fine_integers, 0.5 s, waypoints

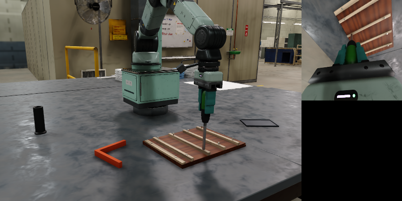R 580 -123 167, 0 0 -100, -98 21 0, 29. Camera 1164 -663 371, -85 48 -22, 50 87 0
57989,-12291,16731,19740,-24414,-59,2920

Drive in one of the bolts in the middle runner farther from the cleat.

58005,-12301,17096,19738,-24434,-75,30
